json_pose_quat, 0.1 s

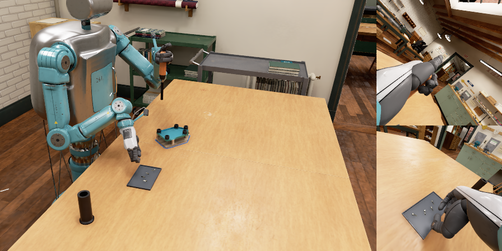R 425 -271 64, 26 16 -95, 29 -95 -8, 4, tips 17 33 107, 18 61 108, 6 44 74. L 431 -121 441, -27 -96 12, -96 26 -5, 0, tips 66 -94 79, 22 -36 64, 5 -34 61. Base. Camera 862 -1297 783, -21 87 -45, 97 25 4
{"right": {"position": [0.425, -0.271, 0.064], "rotation": [0.061, -0.978, -0.141, -0.142], "gripper": 0.004, "thumb": [0.017, 0.033, 0.107], "index": [0.018, 0.061, 0.108], "middle": [0.006, 0.044, 0.074]}, "left": {"position": [0.431, -0.121, 0.441], "rotation": [0.585, 0.390, -0.538, 0.466], "gripper": 0.000, "thumb": [0.066, -0.094, 0.079], "index": [0.022, -0.036, 0.064], "middle": [0.005, -0.034, 0.061]}, "base": [0.000, 0.000, 0.000]}

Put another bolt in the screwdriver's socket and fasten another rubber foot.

{"right": {"position": [0.433, -0.291, 0.064], "rotation": [0.022, -0.990, -0.084, -0.115], "middle": [0.006, 0.044, 0.075]}, "left": {"position": [0.431, -0.121, 0.442], "rotation": [0.583, 0.391, -0.539, 0.465], "thumb": [0.064, -0.095, 0.079], "index": [0.022, -0.040, 0.059], "middle": [0.005, -0.039, 0.054]}}
